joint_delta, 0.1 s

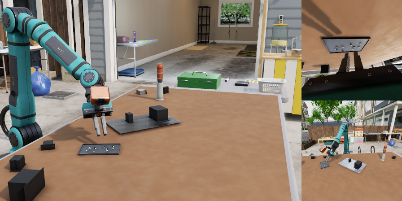R joints 21 -1 122 -43 31 66, 636 -310 58, 38 -53 -76, 81 58 0, 14. Camera 1116 -1372 475, -25 94 -25, 97 26 0

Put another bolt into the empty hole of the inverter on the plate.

R498503506465490535500
